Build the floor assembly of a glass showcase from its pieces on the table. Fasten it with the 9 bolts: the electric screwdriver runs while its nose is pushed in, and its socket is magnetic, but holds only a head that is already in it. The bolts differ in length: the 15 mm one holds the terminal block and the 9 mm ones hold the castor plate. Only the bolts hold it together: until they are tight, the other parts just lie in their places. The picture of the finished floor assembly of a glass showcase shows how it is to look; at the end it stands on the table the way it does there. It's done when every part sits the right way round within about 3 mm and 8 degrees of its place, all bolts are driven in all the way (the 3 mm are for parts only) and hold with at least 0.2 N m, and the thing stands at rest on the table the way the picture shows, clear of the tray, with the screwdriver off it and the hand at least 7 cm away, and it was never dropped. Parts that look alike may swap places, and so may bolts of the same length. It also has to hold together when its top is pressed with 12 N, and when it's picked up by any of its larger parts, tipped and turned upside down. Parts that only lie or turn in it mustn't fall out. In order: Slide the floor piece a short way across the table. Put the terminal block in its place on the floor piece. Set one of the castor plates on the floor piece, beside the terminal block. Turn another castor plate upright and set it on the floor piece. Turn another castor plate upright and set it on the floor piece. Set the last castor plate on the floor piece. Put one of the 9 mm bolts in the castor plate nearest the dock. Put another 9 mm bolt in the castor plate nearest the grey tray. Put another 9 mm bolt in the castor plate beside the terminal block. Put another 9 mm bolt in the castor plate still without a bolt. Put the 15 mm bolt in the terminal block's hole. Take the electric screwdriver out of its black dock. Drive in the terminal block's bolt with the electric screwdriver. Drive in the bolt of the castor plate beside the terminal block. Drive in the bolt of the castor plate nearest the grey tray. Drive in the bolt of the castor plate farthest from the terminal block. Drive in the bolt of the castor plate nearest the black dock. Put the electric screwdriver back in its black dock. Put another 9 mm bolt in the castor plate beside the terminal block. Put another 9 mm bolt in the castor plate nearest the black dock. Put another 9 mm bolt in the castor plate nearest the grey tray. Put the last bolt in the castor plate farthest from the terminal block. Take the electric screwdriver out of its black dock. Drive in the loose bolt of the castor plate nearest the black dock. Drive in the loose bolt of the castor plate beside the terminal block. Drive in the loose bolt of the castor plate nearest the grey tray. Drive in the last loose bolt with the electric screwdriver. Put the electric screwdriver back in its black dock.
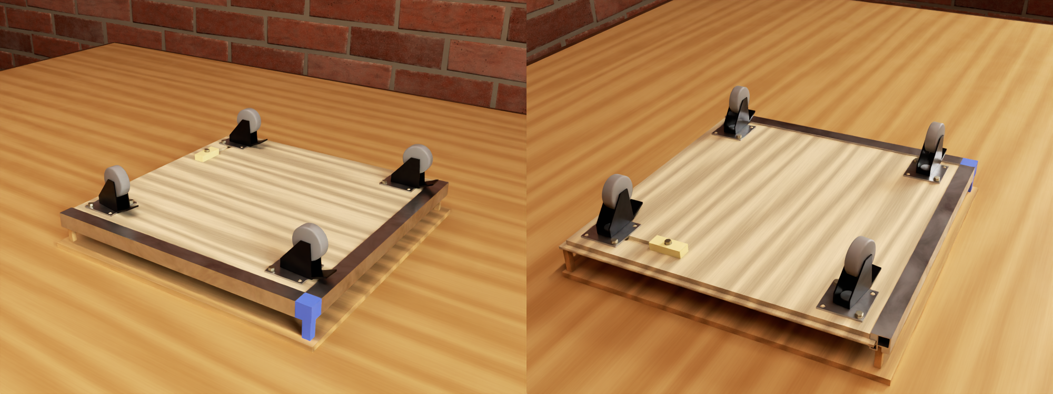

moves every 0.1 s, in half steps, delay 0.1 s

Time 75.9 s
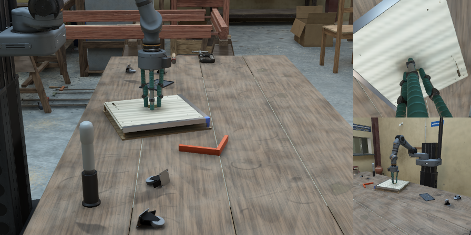C520 R476657710499600495414496448038e449531712

R501496508464500499500
R502496507462500500500
R502496507462500500500
R502496507461498497500
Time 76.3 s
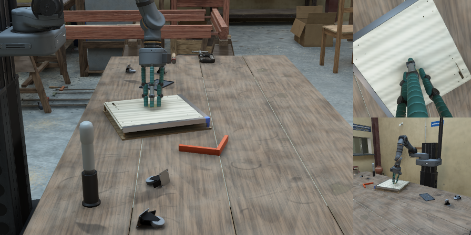C520 R476656711499595469414483451038e449533725

R501496508461498497500
R499496507461500497500
R499496507460500498500
R501496506462500500500
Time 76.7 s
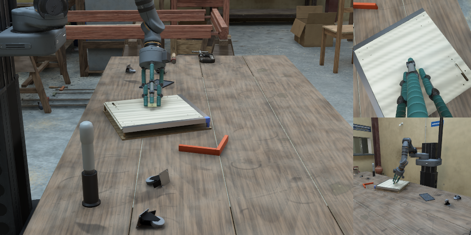C520 R476655713500583444414471457038e451540741

R501498506467500499500
R501500506476498498500
R500500503486498499500
R499502502493500499518
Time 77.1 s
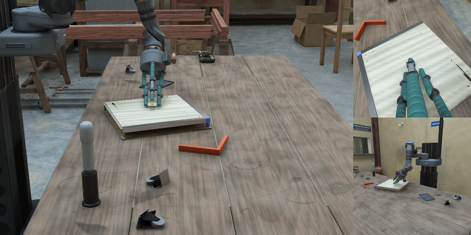C520 R476655714501569427414463464038e453550754

R500502500
hold
hold
hold
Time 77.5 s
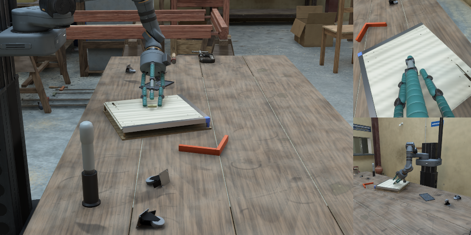C520 R476655714501567426414462465056e454552755

hold
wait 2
R500500500
R500496500507500501500
R500494500513500500500
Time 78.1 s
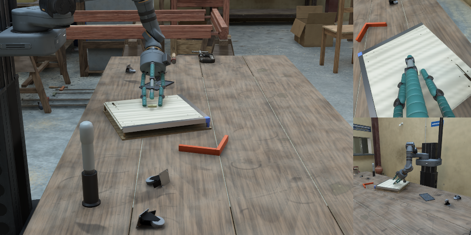C520 R476654714501567426414463465056e454552755

R500494500520500501500
R498494499527500501500
R500494497533500501500
R501494496536500501500
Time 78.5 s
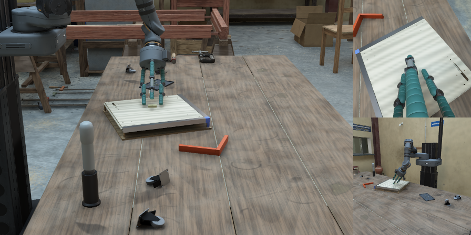C520 R476653714501579439414469459057e452544748

R500494497537500502500
R500494497536500503500
R498496496534502502500
R498496496536502501500
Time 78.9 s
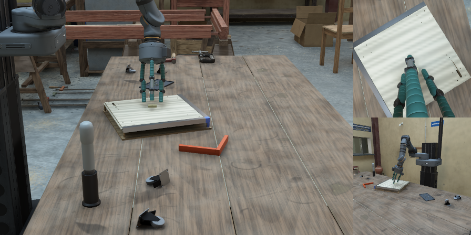C520 R476652713500592462415480452057e448533734

R499496494537500502500
R501496496537500502500
R503496497533500501500
R503496497526500500500
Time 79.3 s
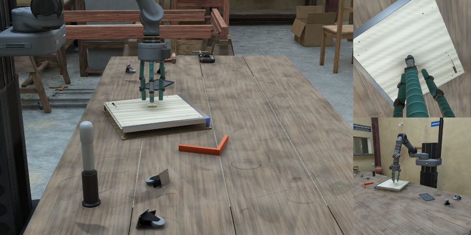C520 R476651712500599488415493448057e447527720

R500498497519500502500
R498500499513500500500
R500500500
hold
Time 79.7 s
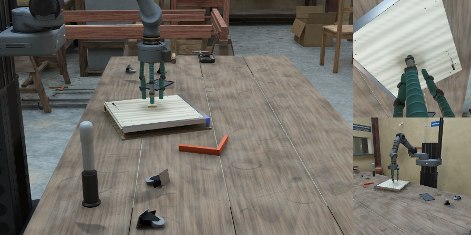C520 R476651712500600500415500448057e446526712

hold
hold
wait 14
R500502500
R500504500
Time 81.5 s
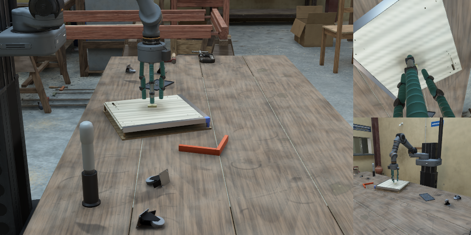C520 R476650712500600500415500448057e446526712

R500508497
R498516496
R497520497502500501500
R498522499
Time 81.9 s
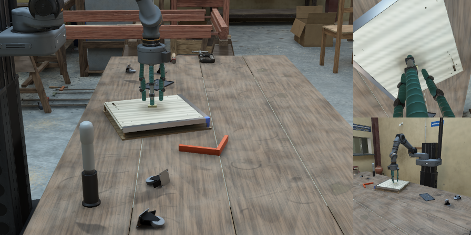C520 R476652712500600500415500448057e447527711

R501522498
R498516499
R500510500
hold
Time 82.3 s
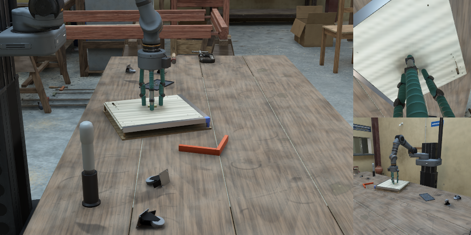C520 R476657711499600501415500448057e449531711

hold
R500498500500500500473
hold
hold
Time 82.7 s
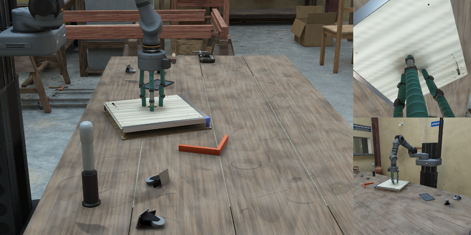C520 R476657711499600501415500448056e449531711

hold
hold
hold
hold
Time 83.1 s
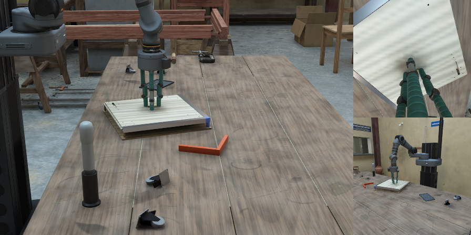C520 R476657711499600501415500448039e449531711

hold
hold
R500498500
R500494500
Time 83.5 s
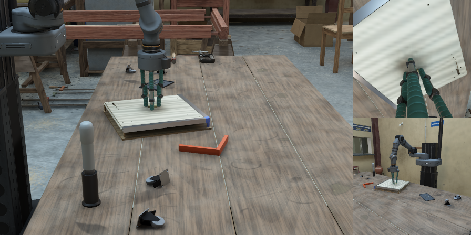C520 R476657711499600501415500448038e449531711

R500478500
R500460500
R499448502
R498442499
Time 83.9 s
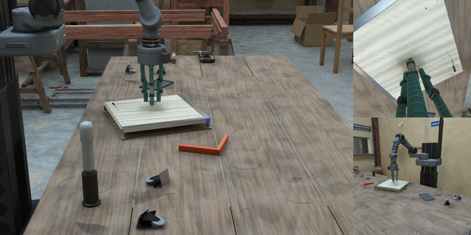C520 R476651711500600501415500448038e447527711

R498448499
R500462500
R502480501
R502492501
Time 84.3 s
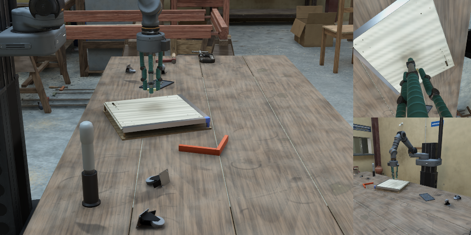C520 R476641711499600501415500448038e442520711

hold
hold
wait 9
B500497500
B500491500
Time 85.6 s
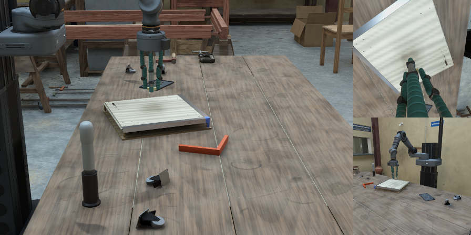C520 R476640712499600501415500448038e441519711

B500483500
B500476500
B500469500
B500462500
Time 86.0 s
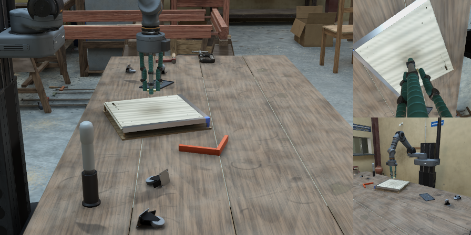C520 R476640703499600501415500448038e441519704

B500456500
B500451500
B500446500
B500441500
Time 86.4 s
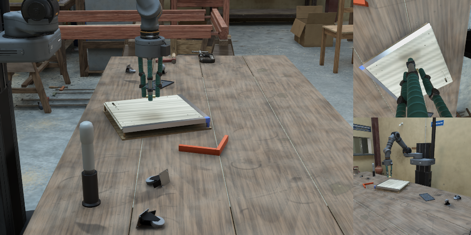C520 R476640683499600501415500448038e442519685

B500437500
B500434500
B500432500
B500431500
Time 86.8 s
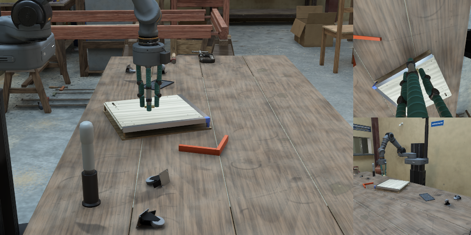C520 R477640658499600501415500448038e442519658

B500430500
B499430500
B499431501
B501433501
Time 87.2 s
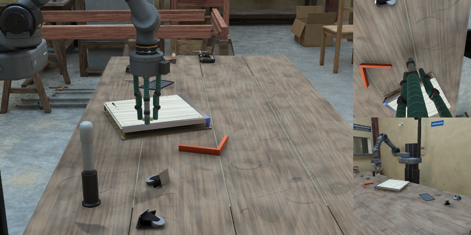C520 R477640623499600501415500448038e443519626

B500436500
B499439500
B500442500
B500446500
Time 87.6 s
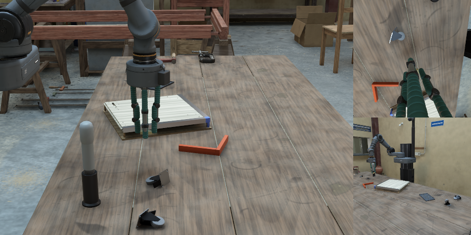C520 R478640595499600501415500448038e443519598

B500452500
B500458500
B500465500
B500471500
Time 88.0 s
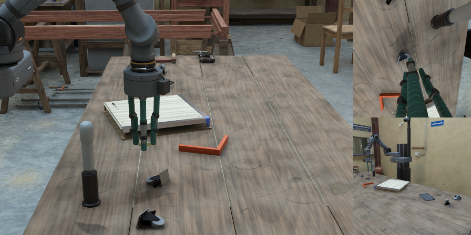C520 R478640576499600501415500448038e444519576

B500478500
B500485500
B500493500
hold
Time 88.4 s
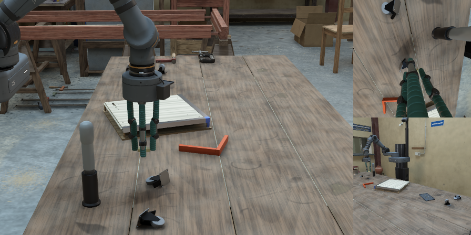C520 R479640566499600501415500448038e444519566

R500500503
hold
hold
hold
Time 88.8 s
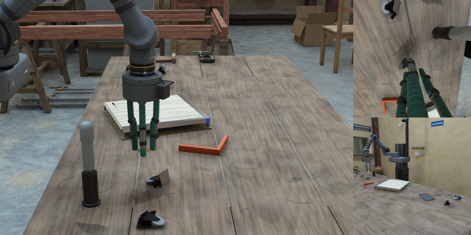C520 R479640566499600501415500448038e444519565

hold
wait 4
R500500503
R498500512500496500500
R495500522500492500500
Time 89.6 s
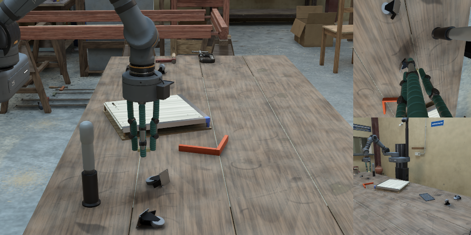C520 R479640566499600501415500448038e444519565

R493498541500486500500
R489498558500480500500
R483498574500472500500
R482498586500468500500
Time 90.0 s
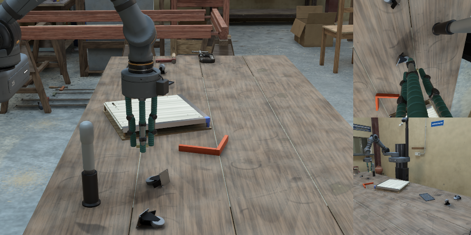C520 R477640575499600501421500439038e444518571

R481498593502466501500
R479498596502464501500
R480498594502464501500
R483500594500464500500
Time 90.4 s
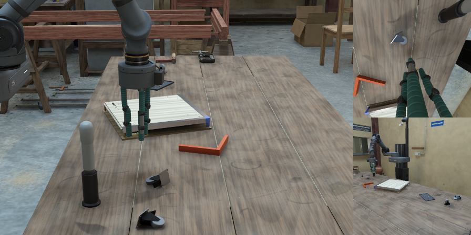C520 R473640595499600501439500420038e443516585

R483502597500464500500
R483502600502464501500
R484500598502464501500
R484498598501464498500
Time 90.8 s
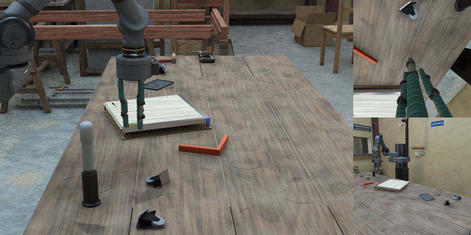C520 R469640616499600500464500407038e442517600

R482498599501464498500
R479500599502464501500
R480500597502464501500e488516560
R481500596500464500500
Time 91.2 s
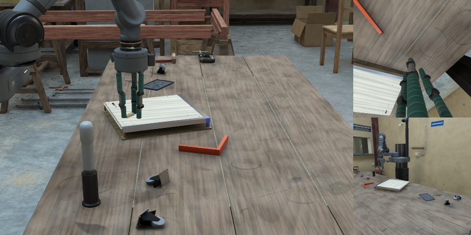C520 R464640638499600500491500400038e440518615

R481498596501464498500
R484498595503466500500
R484498595502466501500
R486498597500464500500
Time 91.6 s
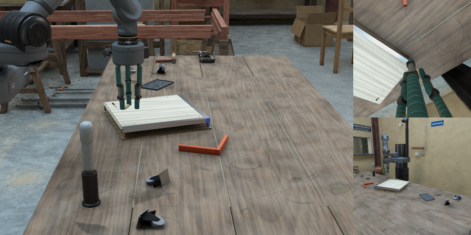C520 R460639659499600500519500402038e437522628

R484498598501464498500
R482498599501464498500
R480498594501464498500
R481500593501464498500
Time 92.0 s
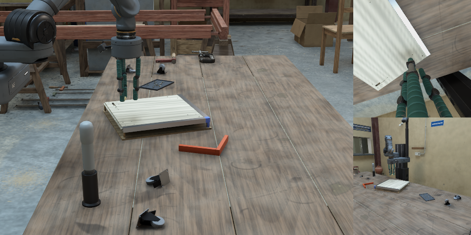C520 R456639681498600499545500411038e435526643

R481500590501466498500
R483504584501468498500
R486514571503474500500
R487526557503480500500
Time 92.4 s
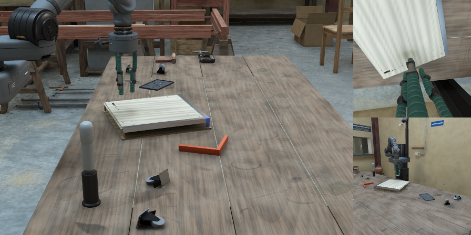C520 R452639701499600499567500426038e431532658

R492536538501486498500
R495542525501492498500
R499542514
R502536504502498501500
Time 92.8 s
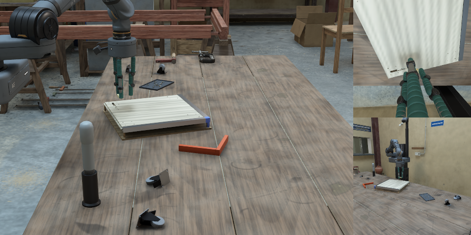C520 R450647710499600499575500434038e430540666

R501526498
R500516500
hold
hold
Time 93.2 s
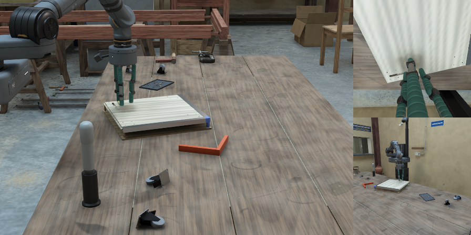C520 R450653711498600500576501435038e431544668

hold
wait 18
R500502500
R497504500
R493504502
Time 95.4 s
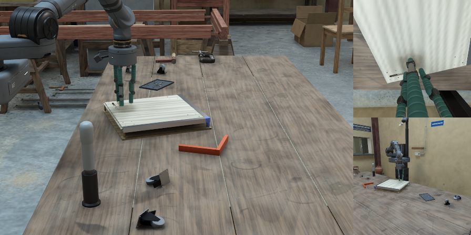C520 R450653711498600500576501435038e431544668

R492504504498500499500
R490506502
R490506502500502500500
R490506502
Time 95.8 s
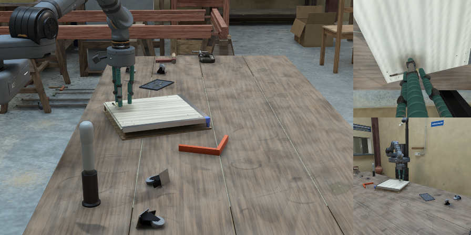C520 R448654711499600499576500435038e430545669

R493508502
R496508502499500502500
R497508500
R498508499
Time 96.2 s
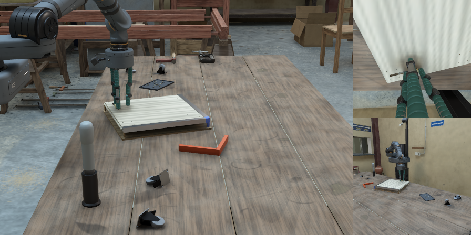C520 R447656712498600499575501434038e430546669

R500508500
R500506500
R500506500
hold
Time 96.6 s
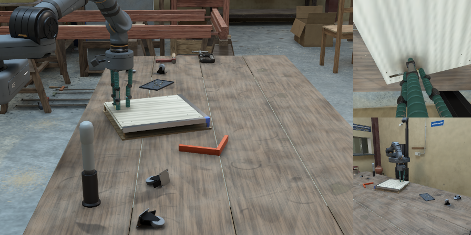C520 R447657712498600499575501434038e430547670

R500500500
hold
hold
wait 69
R500500500500500500514
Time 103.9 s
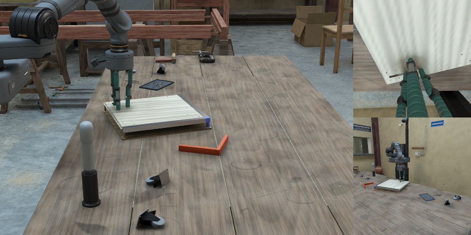C520 R447657712498600499575501434038e430547670

R500500500500500500512
hold
hold
hold
